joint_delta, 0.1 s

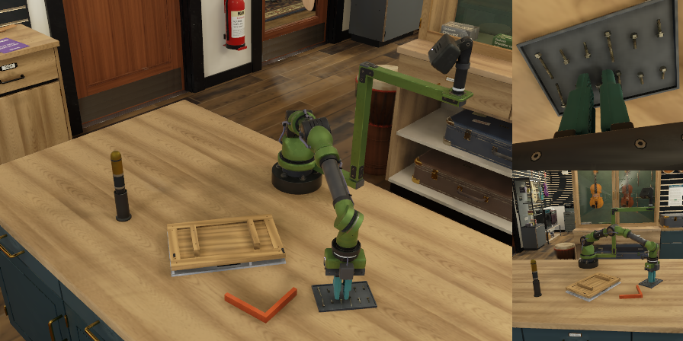R joints -49 64 10 47 -34 82 -13, 357 470 27, 1 0 -100, -72 70 -1, 12. Camera 1329 1145 1051, -61 -61 -50, -71 70 0

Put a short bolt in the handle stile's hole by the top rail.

R501507501504503486506500
